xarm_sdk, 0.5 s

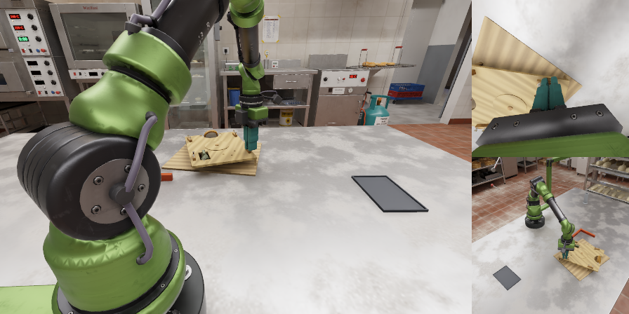R 450 -185 58, 0 -1 -100, -82 -57 0, 6. Camera -174 -122 314, 90 -2 -43, -3 -100 -1
arm.set_servo_cartesian([450.0, -185.3, 58.3, 179.8, -0.2, -55.2])
arm.set_gripper_position(56)

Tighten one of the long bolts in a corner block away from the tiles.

arm.set_servo_cartesian([444.6, -186.5, 57.3, 180.2, -0.2, -93.8])
arm.set_gripper_position(47)
